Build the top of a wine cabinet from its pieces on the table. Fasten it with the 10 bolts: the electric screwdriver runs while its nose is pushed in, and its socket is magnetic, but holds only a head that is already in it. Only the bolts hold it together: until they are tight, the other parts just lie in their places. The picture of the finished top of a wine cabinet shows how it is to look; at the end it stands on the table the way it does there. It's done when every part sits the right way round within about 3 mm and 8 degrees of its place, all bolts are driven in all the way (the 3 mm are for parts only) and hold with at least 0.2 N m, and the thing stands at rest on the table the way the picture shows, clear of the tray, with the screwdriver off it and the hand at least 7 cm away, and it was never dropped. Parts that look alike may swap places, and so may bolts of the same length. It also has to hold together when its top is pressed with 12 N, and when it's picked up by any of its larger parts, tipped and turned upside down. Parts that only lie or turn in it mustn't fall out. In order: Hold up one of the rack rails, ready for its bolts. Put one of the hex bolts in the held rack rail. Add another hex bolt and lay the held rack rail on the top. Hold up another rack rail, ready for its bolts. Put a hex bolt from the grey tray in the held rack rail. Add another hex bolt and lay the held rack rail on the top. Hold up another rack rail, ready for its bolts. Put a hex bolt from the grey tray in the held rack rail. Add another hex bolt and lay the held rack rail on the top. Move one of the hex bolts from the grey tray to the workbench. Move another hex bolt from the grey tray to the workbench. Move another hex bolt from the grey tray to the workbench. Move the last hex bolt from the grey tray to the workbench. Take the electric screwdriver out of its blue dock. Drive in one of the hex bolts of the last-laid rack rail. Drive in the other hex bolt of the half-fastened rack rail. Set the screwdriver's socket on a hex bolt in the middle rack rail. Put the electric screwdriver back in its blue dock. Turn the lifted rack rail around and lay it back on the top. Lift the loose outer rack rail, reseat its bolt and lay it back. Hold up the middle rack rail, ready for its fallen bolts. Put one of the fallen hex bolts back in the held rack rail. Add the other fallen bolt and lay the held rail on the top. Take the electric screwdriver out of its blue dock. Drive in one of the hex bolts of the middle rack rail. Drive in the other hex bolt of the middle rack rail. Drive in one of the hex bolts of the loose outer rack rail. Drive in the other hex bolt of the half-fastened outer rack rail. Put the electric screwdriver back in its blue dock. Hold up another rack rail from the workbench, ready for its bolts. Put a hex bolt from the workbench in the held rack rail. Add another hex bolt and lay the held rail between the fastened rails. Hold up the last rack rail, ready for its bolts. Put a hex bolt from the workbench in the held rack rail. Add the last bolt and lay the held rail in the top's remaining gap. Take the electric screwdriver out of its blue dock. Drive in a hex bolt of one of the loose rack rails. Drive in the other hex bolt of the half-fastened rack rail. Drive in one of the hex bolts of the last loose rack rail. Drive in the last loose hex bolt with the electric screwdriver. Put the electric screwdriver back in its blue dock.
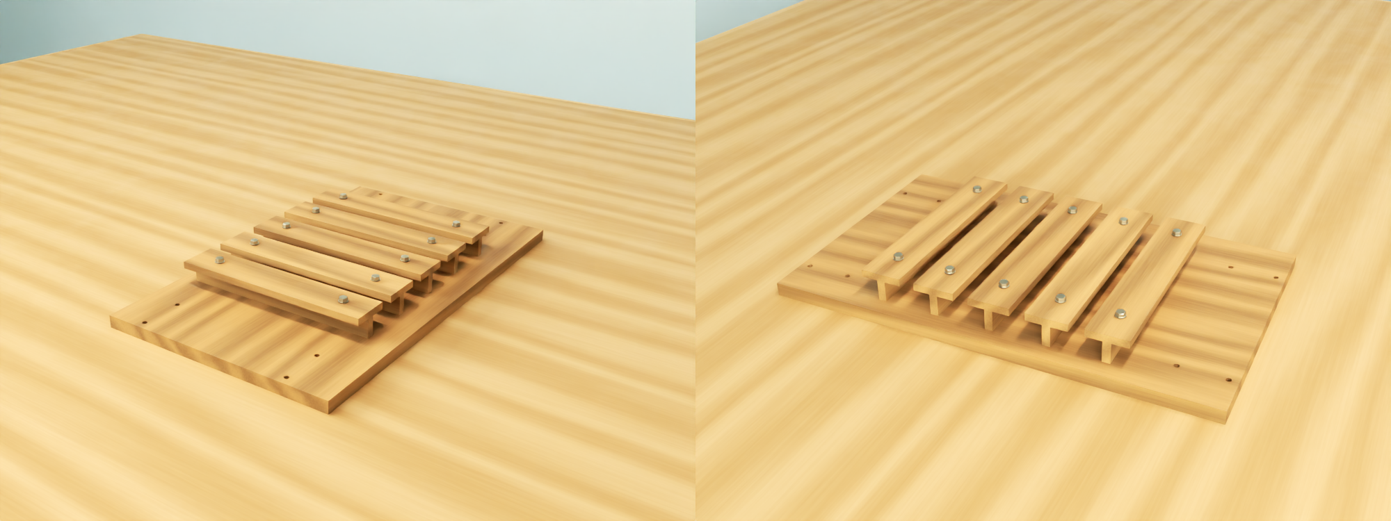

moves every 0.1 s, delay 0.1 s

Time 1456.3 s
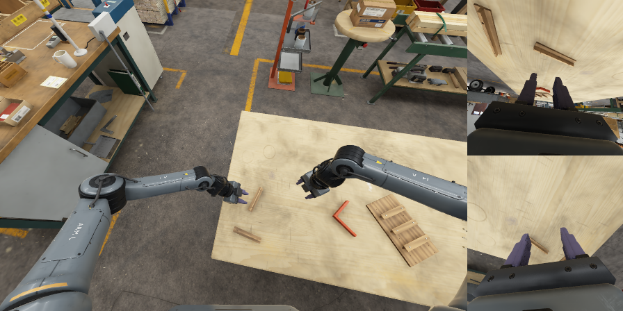C564 R579679291499600502541502409060e633577250 L517701285564576488518500598034e411609271 E500564

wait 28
R499501500500499500474 L499500501499500499512
R495504499500498500500 L497499503498499498500
R488509498500496500500 L492497507497497495500
R479515497500493500500 L487496513493495491500
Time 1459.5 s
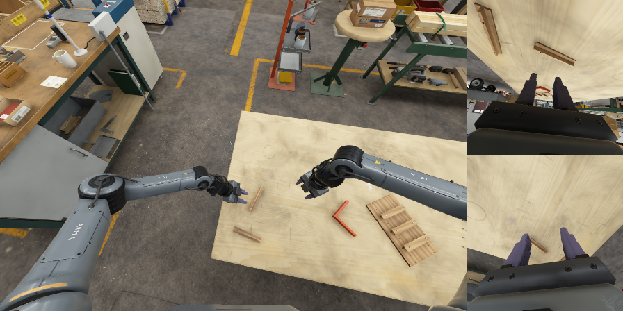C564 R578680291499600502543502410055e631578252 L516700286566574488517502599034e409610270 E500564

R472520496500491500500 L482495518490494488500
R467524495500489500500 L479493523489492485500
R464527494500487500500 L477492525488491484500
R462529494500486500500 L475492525487491483500
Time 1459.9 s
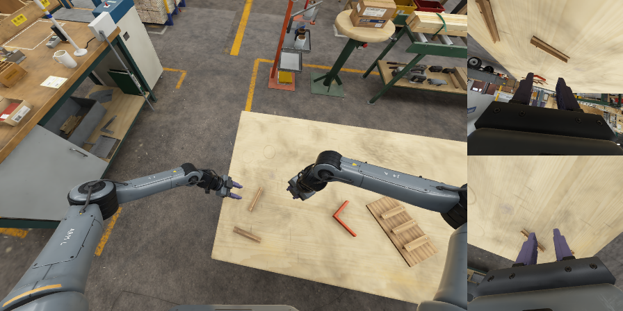C564 R565690289499600501556502417034e622585261 L508697295580558485508514599046e403612265 E500564

R463528495501487500500e470518522 L475491526487491483500
R463527495501487500500 L475492526487492483500
R464527495500487500500 L475492527487492483500
R463528495500487500500 L475491526487491483500
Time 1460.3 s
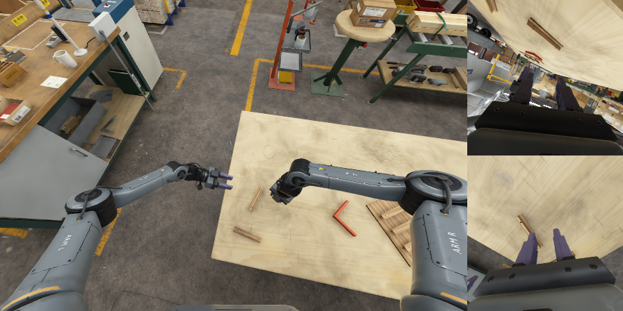C564 R548702286499600502572502431034e608594270 L496693307594532488501533595046e403618261 E500564

R464528494500487500500 L475491525487491483500
R467525494500488500500 L476493524488492485500
R472521496501490500500 L480493521490493487500
R479515498501492500500 L486494516493495490500
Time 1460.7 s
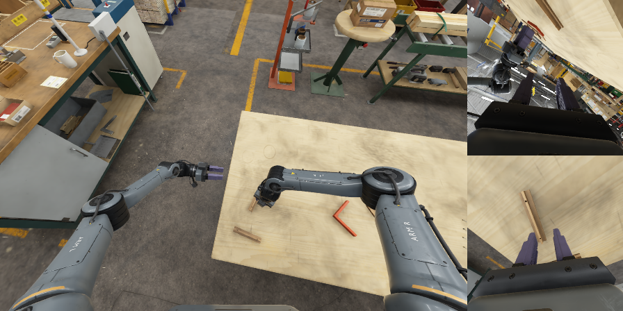C564 R533714284499600501584502446034e593602274 L485690318600508496499550587046e411623261 E500564

R487510497500495500500 L491497509496497494500
R495504499 L497499504498498497500
hold
hold
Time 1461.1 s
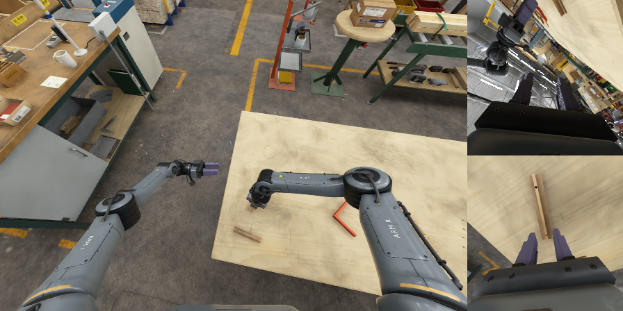C564 R528718283499600501587502451034e590604275 L481689321600499500500555584046e415625261 E500564

hold
hold
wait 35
R500503500
R500507500
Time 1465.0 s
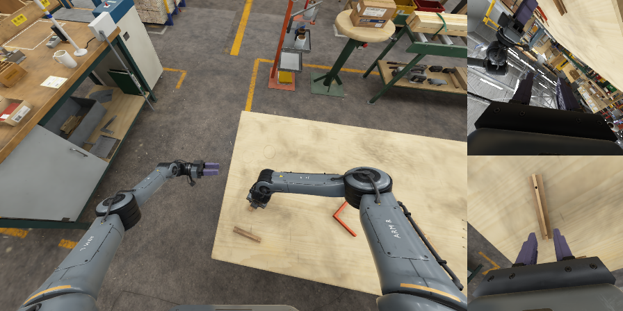C564 R528718283499600501587502451034e590604274 L482689321600499500500555584046e415625261 E500564

R499513500e495504500
R499520500
R499523500
R500523500
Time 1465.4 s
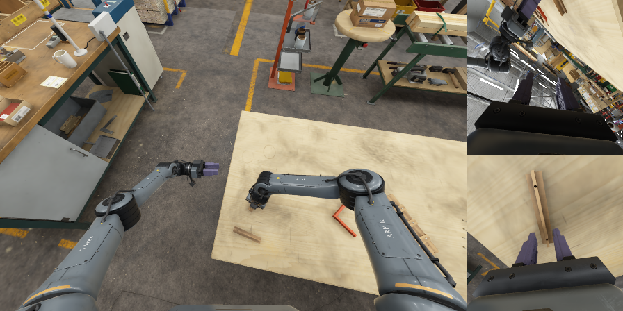C564 R528726283499600501587502451034e586608274 L481688321600499500500555584046e414625261 E500564

R500517500
R500510500
R500504501
hold
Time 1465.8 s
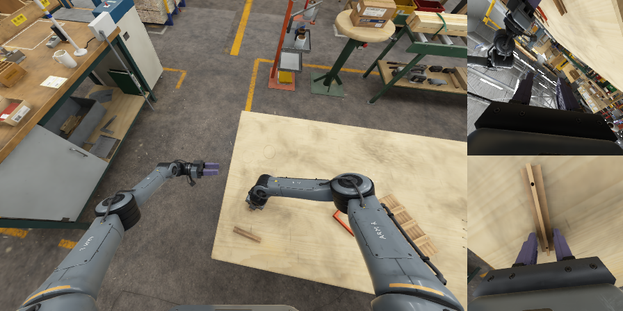C564 R528731283499600501587502451034e584611272 L482688321600499500500555584046e414625261 E500564

hold
R500500500
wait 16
R500500500500500500466
hold
hold
hold
hold
hold
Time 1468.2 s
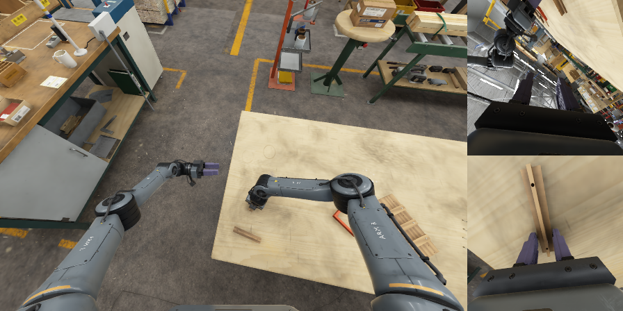C564 R528731283499600501587502451017e584611272 L482688321600499500500555584046e414625261 E500564

hold
hold
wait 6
R500498500 L502500498501500500500
R500496500 L505499495504499500500
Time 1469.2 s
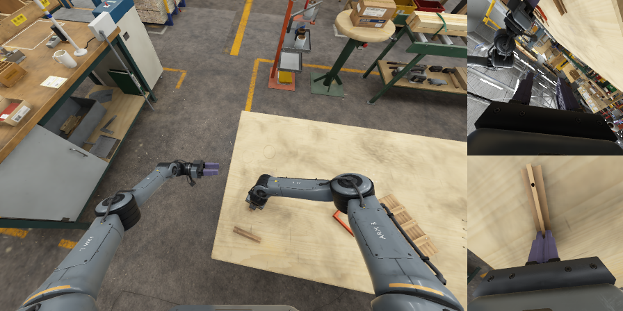C564 R528731283499600501587502451005e585611273 L482688321600499500500555584046e414625260 E500564

R500489500500500501500 L510498490509497501500
R500480499499500502500 L516497485514495501500
R502472499497500506500 L522496480518494501500
R503467499495500512500 L527495478521492502500
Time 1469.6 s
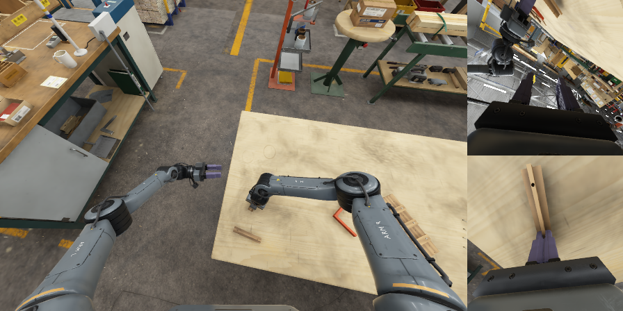C564 R528724283496600500587504451005e591606273 L487687316600500506495540592046e404627252 E500564

R505465498493500518500e544477490 L529494476523492502500
R505466497490499524500 L529494475523492502500
R505467498489499528500 L529494475523492501500
R506466499488500530500 L529494474523492501500e497509481
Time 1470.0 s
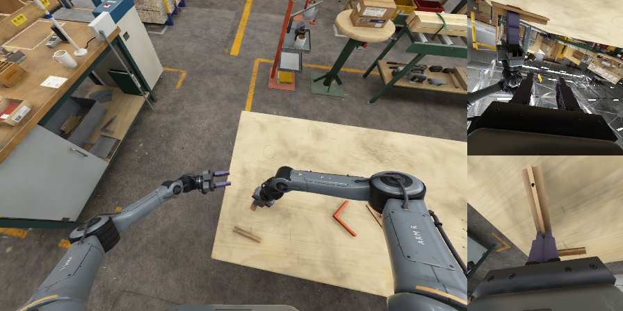C564 R529709282467594488583523450005e611598266 L500685305598499518482506598046e398632240 E500564

R507464498488500530500 L528493474523491502500
R507463499489499530500 L527492475524491502500
R507463499488499530500 L528493475523492501500
R508463499488500530500 L529493475523492501500
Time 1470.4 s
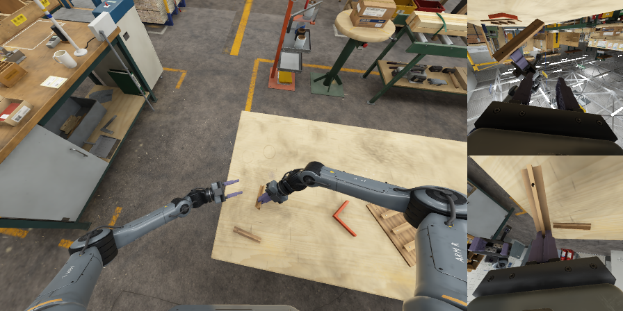C564 R532692281431567474568548444005e622596257 L513682294596494529471470591046e400636233 E500564

R509465499489500529500 L527493476522492502500
R509467498489499527500 L525494476521493502500
R507472499491499522500 L519495481517494501500
R506480500494500516500 L514496487512496500500
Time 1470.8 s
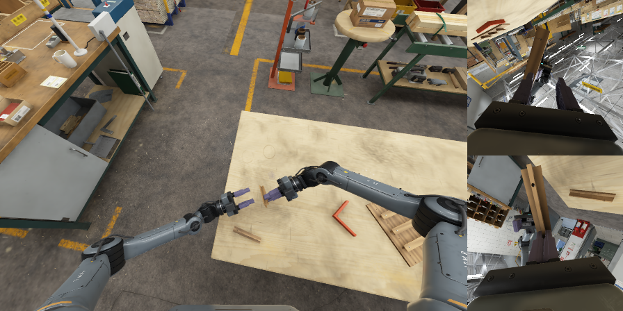C564 R535676281411529465545561435005e624598253 L524679283592486536463442573046e406641228 E500564

R503489500496500510500 L508498492507498500500
R501496500
hold
hold
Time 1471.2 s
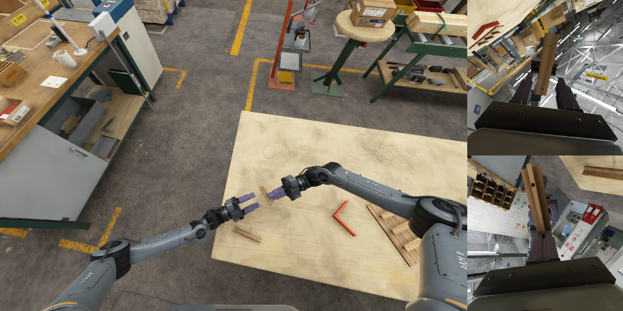C564 R537672281408516464538563432005e623599253 L527679280591483537461436566046e407642227 E500564

hold
hold
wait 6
B501499499
B504495495
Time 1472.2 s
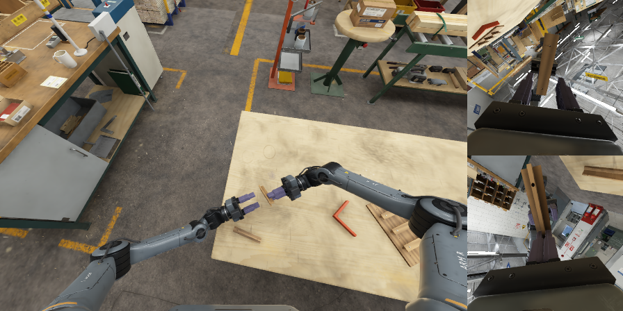C564 R537672281408516464538563432005e624599253 L527679280591483537461436566046e408642227 E500564

B508489490
B512483485
B516478481
B520473476
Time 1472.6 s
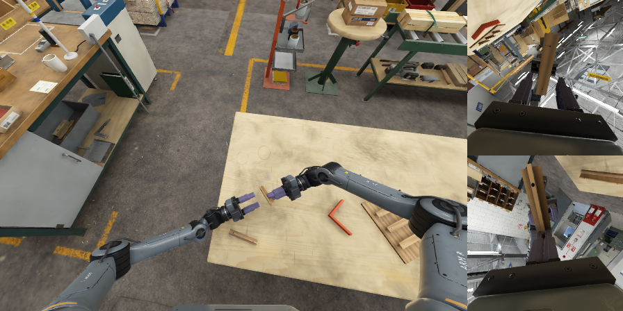C564 R541673282407516466536563431005e627600253 L532679282592483535462436567046e411643232 E500564

B524468471
B527463467
B530459464
B532455461
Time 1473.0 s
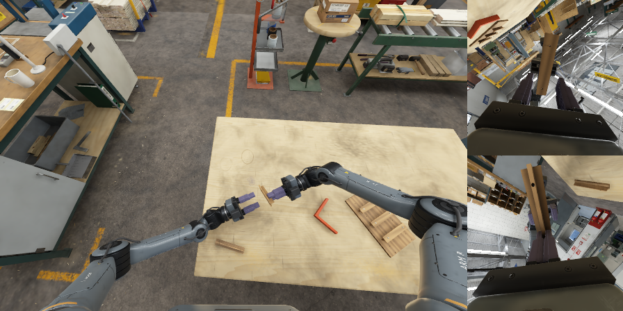C565 R542672283407517467536563431005e628599252 L532679283592483534463436568046e411643234 E500564

R501500500 B534451457
B536448454
B538446453
B539444451
